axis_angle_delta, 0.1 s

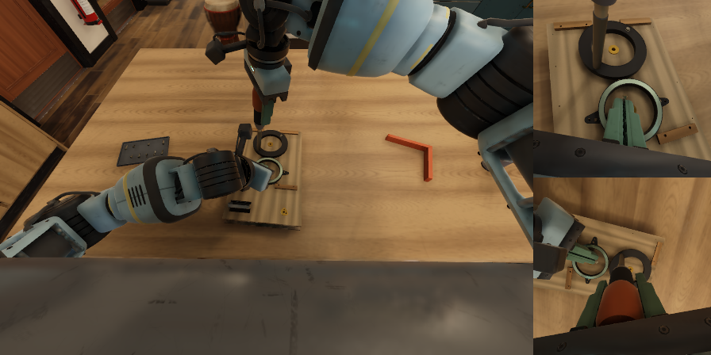R 547 15 185, 7 8 -99, 92 37 9, 37. L 485 16 49, 57 -33 -75, -49 -87 0, 2. Base. Camera 200 0 474, 51 1 -86, 1 -100 0

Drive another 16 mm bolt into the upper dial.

right position: 0.1 0.0 -0.1; rotation: -0.91 -0.41 -0.09 0.2; gripper: 0.0
left position: -0.1 0.3 -1.2; rotation: 0.66 0.74 0.14 1.7; gripper: 0.0
base: 0.0 0.0 0.0
